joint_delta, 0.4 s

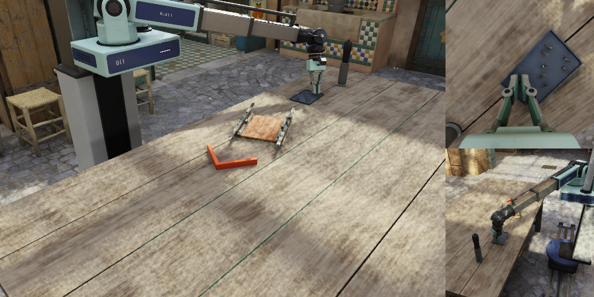R joints -59 78 192 192 -20 -82 -78, 538 654 27, 26 -22 -94, -64 -76 0, 6. Torso joints 680. Base. Camera 1292 -750 610, -60 63 -50, 73 68 0

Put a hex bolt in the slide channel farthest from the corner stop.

R500496500500500504499506 B500500500
